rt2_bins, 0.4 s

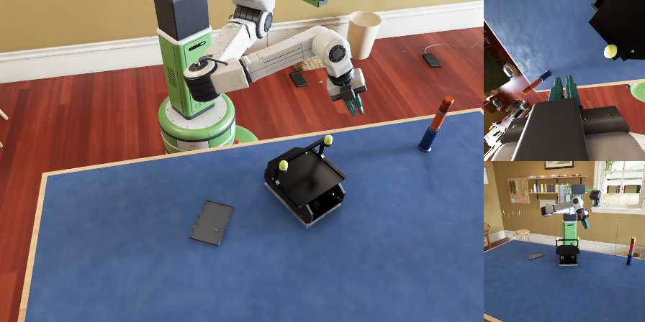R 793 -19 1062, 35 32 -88, -65 -59 -48, 10. Base. Camera 1205 -844 1819, -49 44 -75, 67 74 0

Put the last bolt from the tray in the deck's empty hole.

0 103 62 127 168 140 75 228 128 128 128
